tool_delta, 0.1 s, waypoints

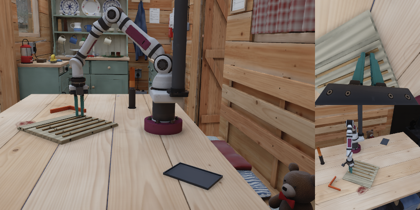R -366 352 1340, 1 100 1, 91 -1 41, 13. Camera 1149, 1 22 98, 100 -2 0

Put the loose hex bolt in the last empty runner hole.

R500500495500499501500
